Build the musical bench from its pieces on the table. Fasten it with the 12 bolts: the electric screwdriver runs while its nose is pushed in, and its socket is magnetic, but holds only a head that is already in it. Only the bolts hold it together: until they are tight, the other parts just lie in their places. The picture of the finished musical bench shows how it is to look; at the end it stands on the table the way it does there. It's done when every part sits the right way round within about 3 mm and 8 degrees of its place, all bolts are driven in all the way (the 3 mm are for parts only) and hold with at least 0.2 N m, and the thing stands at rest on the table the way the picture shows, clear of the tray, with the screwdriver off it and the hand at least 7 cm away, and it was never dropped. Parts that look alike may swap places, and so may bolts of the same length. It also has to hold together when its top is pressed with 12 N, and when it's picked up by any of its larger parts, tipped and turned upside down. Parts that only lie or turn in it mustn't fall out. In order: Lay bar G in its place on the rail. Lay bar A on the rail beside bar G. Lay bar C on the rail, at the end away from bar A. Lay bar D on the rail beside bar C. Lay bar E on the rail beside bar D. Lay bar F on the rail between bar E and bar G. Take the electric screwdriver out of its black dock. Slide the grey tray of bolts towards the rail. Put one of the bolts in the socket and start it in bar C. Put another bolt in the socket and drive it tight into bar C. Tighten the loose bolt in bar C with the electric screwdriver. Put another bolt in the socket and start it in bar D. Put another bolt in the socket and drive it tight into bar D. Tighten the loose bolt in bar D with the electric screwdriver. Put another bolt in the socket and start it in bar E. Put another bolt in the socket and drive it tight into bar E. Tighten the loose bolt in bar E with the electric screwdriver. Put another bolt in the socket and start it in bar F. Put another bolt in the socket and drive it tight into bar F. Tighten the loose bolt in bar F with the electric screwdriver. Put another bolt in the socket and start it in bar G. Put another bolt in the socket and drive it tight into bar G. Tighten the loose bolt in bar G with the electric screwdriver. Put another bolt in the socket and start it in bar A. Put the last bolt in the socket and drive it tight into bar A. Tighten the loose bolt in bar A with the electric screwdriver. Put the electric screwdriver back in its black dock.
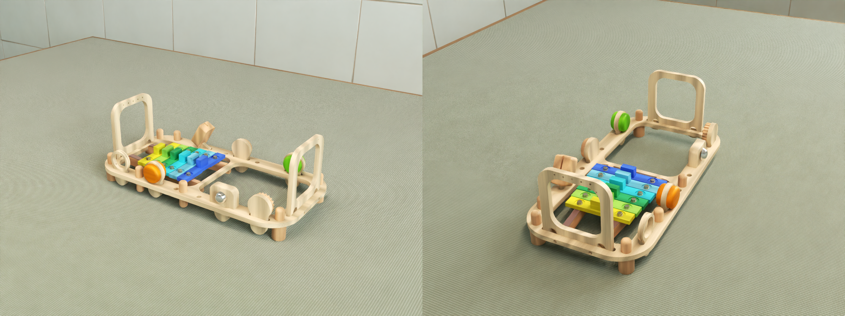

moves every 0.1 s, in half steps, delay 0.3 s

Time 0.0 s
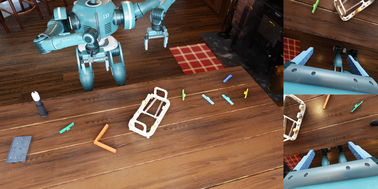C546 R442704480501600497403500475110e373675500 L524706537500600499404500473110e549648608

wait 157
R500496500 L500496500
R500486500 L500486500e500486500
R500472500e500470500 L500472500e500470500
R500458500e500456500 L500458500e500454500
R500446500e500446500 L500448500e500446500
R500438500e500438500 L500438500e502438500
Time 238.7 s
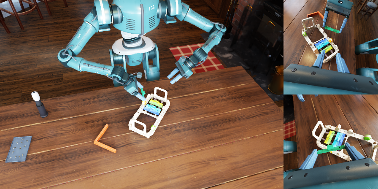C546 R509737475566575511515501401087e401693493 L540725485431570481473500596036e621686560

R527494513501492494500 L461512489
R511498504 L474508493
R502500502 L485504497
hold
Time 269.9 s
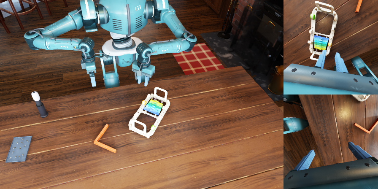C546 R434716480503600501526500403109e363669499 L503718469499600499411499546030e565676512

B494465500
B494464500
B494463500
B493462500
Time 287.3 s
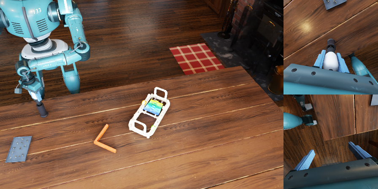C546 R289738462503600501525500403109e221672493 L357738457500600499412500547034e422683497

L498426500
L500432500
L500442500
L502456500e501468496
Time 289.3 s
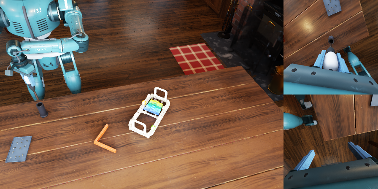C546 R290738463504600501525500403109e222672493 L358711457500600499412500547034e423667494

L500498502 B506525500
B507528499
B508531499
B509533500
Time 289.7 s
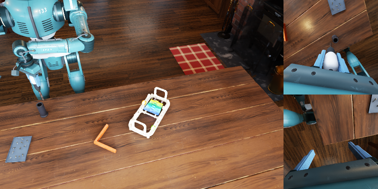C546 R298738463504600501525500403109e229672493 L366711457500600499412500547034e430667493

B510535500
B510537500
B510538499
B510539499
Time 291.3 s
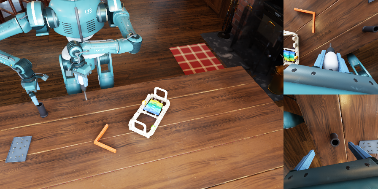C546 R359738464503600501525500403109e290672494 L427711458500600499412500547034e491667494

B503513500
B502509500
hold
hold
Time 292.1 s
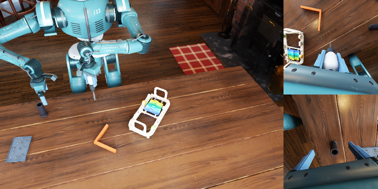C546 R368738464503600501525500403109e301672494 L437711458500600499412500547034e502667494

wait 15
R500500498500502500500 L502498500
R494502489500512500500 L511498502500496500500
R487504474500524500500 L526496507500490500500
R475508454500544500500 L547496513500480500500e544496518
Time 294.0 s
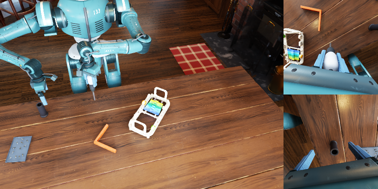C546 R369738464503600501525500403109e301672494 L437711458500600499412500547034e502667494

R463512434500564500500 L567496520500472500500e564480528
R454518417500582500500 L588494526500466500500
R450522410500592500500 L599492530502462500500
R447524404500596500500 L606492531502458500500e587496561
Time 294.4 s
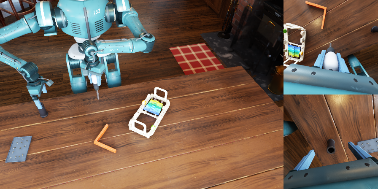C546 R365739456503600500501500400109e301672494 L444710460500600499407500538034e507667496

R445524403498594500500 L606490531500458500500
R445530403498594502500 L608492530500458500500
R449532406498592502500 L606494531502460500500
R455534415498582500500 L597496526502464500500
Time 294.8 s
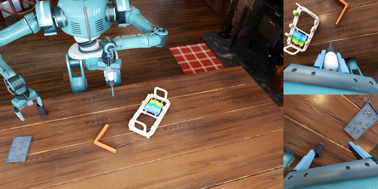C546 R355744437503600498439501421109e304673491 L465709466500600499401500510034e525665506

R462532428498570500500 L580494523500470500500
R472524448498552500500 L556494516500478500500
R483514467498534500500 L536496509502484500500
R490506481498516500500 L517498505
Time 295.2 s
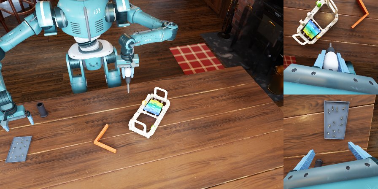C546 R345750417501600497404500472109e311679484 L486708472500600499402500483034e539665522

hold
hold
hold
hold
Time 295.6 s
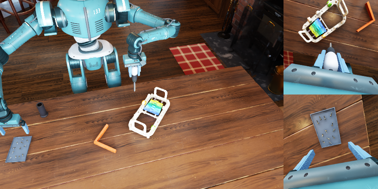C546 R342753411500600497400500493109e316682480 L493708474500600500404500473034e543665529

hold
hold
hold
hold
hold
hold
hold
hold
hold
L500498500
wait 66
R500506502
R501514504
R503528504
R503538504
R501548506500498502500e509512496
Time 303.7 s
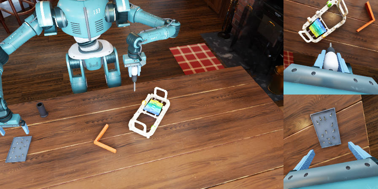C546 R342754411500600496400500493109e316682481 L493708474500600500404500474034e543665529

R501550506
R503542504500498500500
R503532504
R500522502
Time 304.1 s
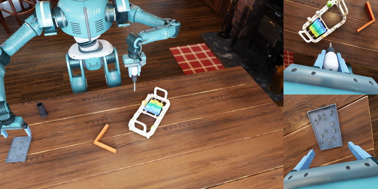C546 R342761412500600497400499492109e318684480 L493708474500600500404500474034e543665529

R500512500
R500506500
hold
hold
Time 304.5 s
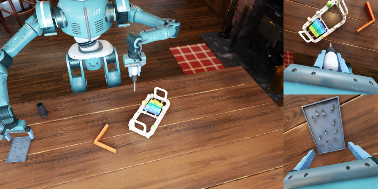C546 R342769412500600497400499492109e320687480 L493708474500600500404500474034e543665529

R500498500
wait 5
R500502500
R500504500
R500506502
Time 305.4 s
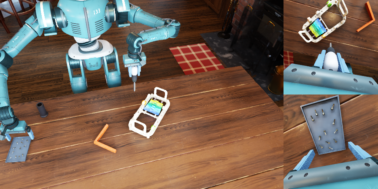C546 R342769412500600497400499492109e320687480 L493708474500600500404500474034e543665529

R500508500
R502510500
R502512500
R500512500
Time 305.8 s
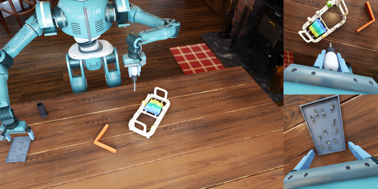C546 R342770413500600497400499492109e320688480 L493708474500600500404500474034e543665529

R500510500
R500510500
R500500500500500500460
R500500500500500500460
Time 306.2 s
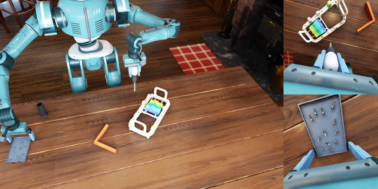C546 R343772412500600497400499492109e322689479 L493708474500600500404500474034e543665529

R498500500500500500460
R500500500500500500460
R502500500500500500460
R502500500500500500460
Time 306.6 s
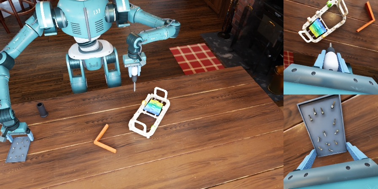C546 R342772412500600497400500492096e322689479 L493708474500600500404500474034e543665529

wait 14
R504500501
R507500503
R511500504
R516500507
R522500508
R526498509
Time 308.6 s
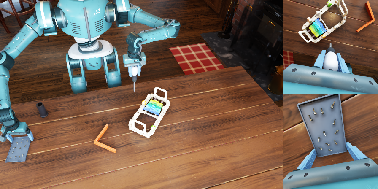C546 R343772412500600497400500492096e321689480 L493708474500600500404500474034e543665529

R532500508
R534500508
R540500509
R547498511
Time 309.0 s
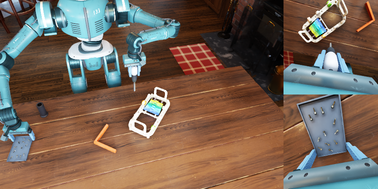C546 R345772414500600497400500494096e321689480 L493708474500600500404500474034e543665529

R551498513
R551498513
R551492513
R553492512
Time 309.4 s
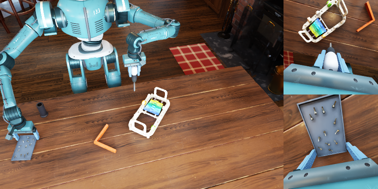C546 R351772415500600497400499494096e322690480 L493708474500600500404500474034e543665529

R549492513
R547494511
R545496514
R548494515
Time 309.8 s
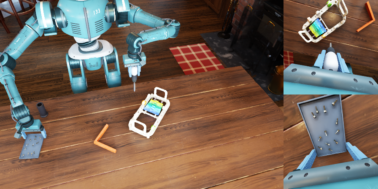C546 R360772418500600497400499493096e324691479 L493708474500600500404500474034e543665529

R548494519
R547494522e511500494
R543494520
R545494522
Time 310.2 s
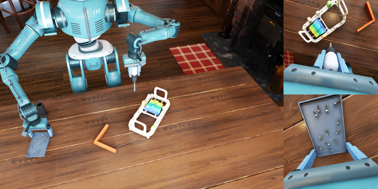C546 R368772420499600497400499494096e325692478 L493708474500600500404500474034e543665529

R545496522
R545496524
R544494526
R544494528
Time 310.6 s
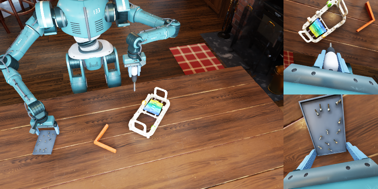C546 R376772424499600497400499494097e327692478 L493708474500600500404500474034e543665529

R542496527
R538496529
R539496531e509504494
R539496531
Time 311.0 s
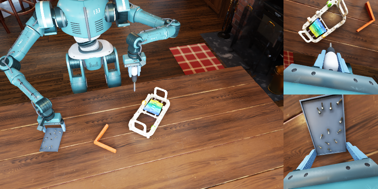C546 R384772429499600497400499494097e329694477 L493708474500600500404500474034e543665529

R537496536
R538496538
R534496538
R532496539
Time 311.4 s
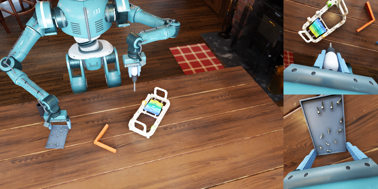C546 R390772434499600496400499494097e330695477 L493708474500600500404500474034e543665529

R528498541
R526498542
R522498541
R522498541
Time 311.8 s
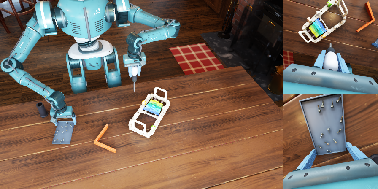C546 R396772441500600496400499494097e332697477 L493708474500600500404500474034e543665529

R519498537e504504499
R517500533
R514498532
R512498532
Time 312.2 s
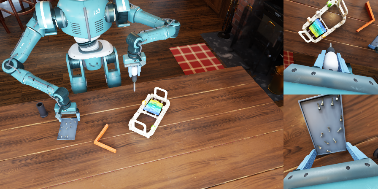C546 R400772448500600496400500493096e332698478 L493708474500600500404500474034e543665529

R509498527
R508500521
R506500519
R505500515
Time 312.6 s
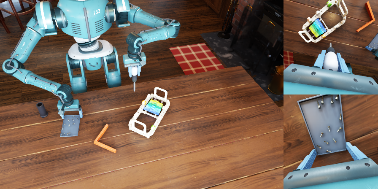C546 R402772453500600496400500493096e332699478 L493708474500600500404500474034e543665529

hold
hold
hold
hold
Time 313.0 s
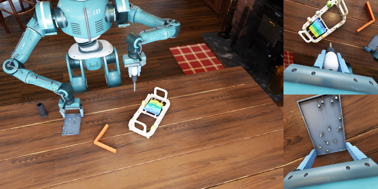C546 R403772455500600496400500493096e332699479 L493708474500600500404500474034e543665529

hold
hold
hold
hold
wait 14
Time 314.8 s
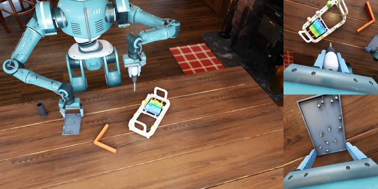C546 R403772456500600496400500493096e332699478 L493708474500600500404500474034e543665529

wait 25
R503504507502498500514
hold
hold
R498500498
hold
hold
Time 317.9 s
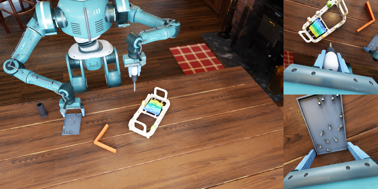C546 R404772457500600496400500492108e333700479 L493708474500600500404500474034e543665529

hold
R500496500
R500492500
R500484502500498500500
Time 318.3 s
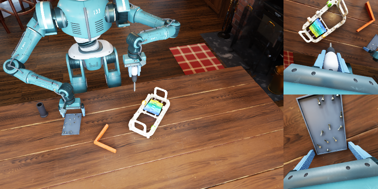C546 R404772457500600497400500492110e332700479 L493708474500600500404500474034e543665529

R500474502500494500460
R504464497500482500460
R506458491500466500460
R507458484500446502460e506468478
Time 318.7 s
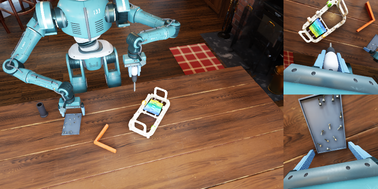C546 R404770457500600497400500491109e332699478 L493708474500600500404500474034e543665529

R510460478500426502460
R511460471500410500460
R510464469500402500460
R512464467500400500460
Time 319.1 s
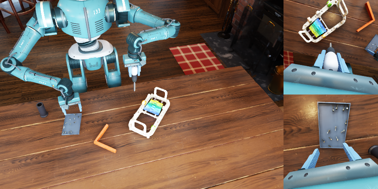C546 R405761455501600497408499461073e332695476 L493708474500600500404500474034e543665529

R512464467500400500460
R510468469500410500467
R507472474500422500500
R507480482500442500500e510478488
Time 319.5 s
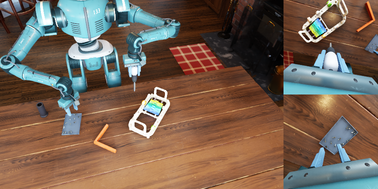C546 R407754449503600498454499411037e335688471 L493708474500600500404500474034e543665529

R504488489500462500500
R501494494500482500500
R500498498
hold
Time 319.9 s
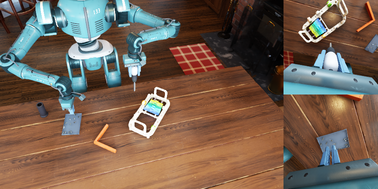C546 R408748445503600500503500400007e337683468 L493708474500600500404500474034e543665529

hold
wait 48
R498504500500508500500
R496510503500518500500
R493518503500534500500
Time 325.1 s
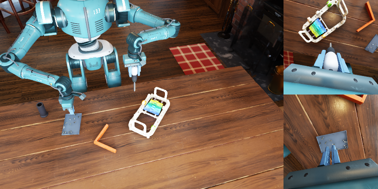C546 R408748444503600500508500400007e338683468 L493708474500600500404500474034e543665529

R491526504500548500500
R485536505500566500500
R481542508500580500500
R481544508500584500500
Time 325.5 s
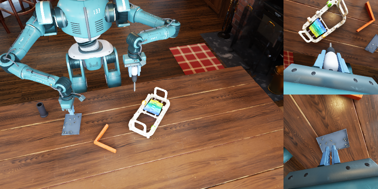C546 R408750445503600500495500400007e337684468 L493708474500600500404500474034e543665529

R483544505500580500500e492522514
R487542505500566500500
R491538504500550500500
R494528503500532500500
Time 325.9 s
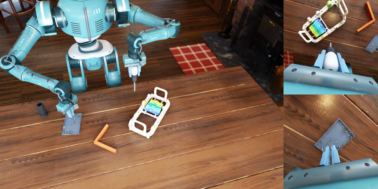C546 R405758446502600498445500417007e335689472 L493708474500600500404500474034e543665529

R496520501498518500500
R498512500
hold
hold
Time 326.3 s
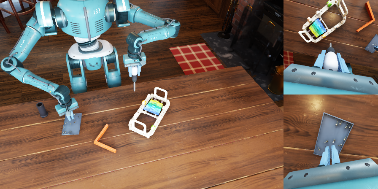C546 R403766446501600498418500443007e334693474 L493708474500600500404500474034e543665529

hold
hold
hold
hold
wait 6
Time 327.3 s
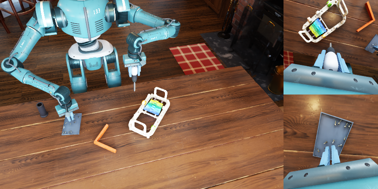C546 R403768446501600497416499446007e334694474 L493708474500600500404500474034e543665529

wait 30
R500500500500504500500
R498502500502508500500
R496506503
R495508505500504500500
R495508505
R495508505
R494508503
